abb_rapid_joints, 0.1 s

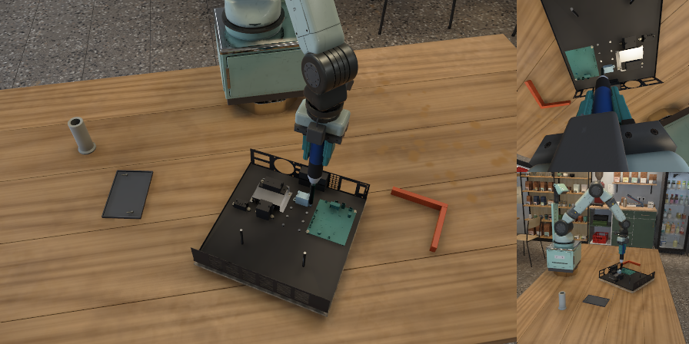R joints 4 35 17 111 -17 37 56, 444 39 197, -1 -1 -100, -53 -85 1, 32. Camera 1050 -164 892, -64 8 -76, 15 99 -2
MoveAbsJ [4.4,34.8,17.3,111.1,-16.8,37.0,56.0], vmax, fine, tool0;
g_MoveTo 32.0;

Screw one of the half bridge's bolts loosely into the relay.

MoveAbsJ [5.0,35.4,17.7,110.4,-16.4,37.1,55.2], vmax, fine, tool0;
g_MoveTo 0.9;
